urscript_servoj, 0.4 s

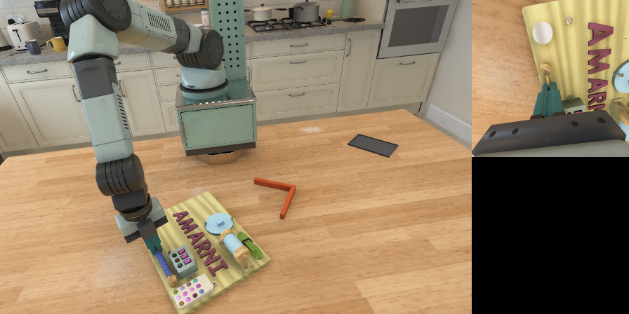R joints 37 61 22 97 -32 31 -22, 455 -196 35, -4 7 -100, -42 90 8, 3. Camera 945 -31 575, -84 8 -54, 13 99 -7
servoj([0.6470, 1.0712, 0.3761, 1.6951, -0.5526, 0.5460, -0.3913])
rq_move(246)

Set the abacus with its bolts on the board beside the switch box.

servoj([0.6463, 1.0734, 0.3751, 1.6940, -0.5531, 0.5449, -0.3910])
rq_move(205)
